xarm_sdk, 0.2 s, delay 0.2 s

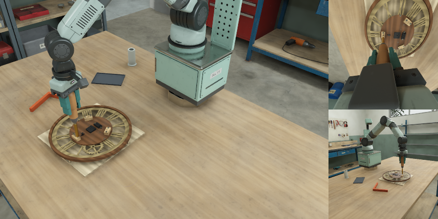R 539 -65 182, 1 0 -100, -96 -29 -1, 34. Camera 889 698 791, -57 -54 -62, -70 71 2
arm.set_servo_cartesian([539.0, -65.0, 181.7, -179.5, -0.1, -73.1])
arm.set_gripper_position(309)

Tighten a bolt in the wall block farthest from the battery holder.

arm.set_servo_cartesian([538.8, -64.5, 177.7, -179.7, 0.0, -73.1])
arm.set_gripper_position(2)
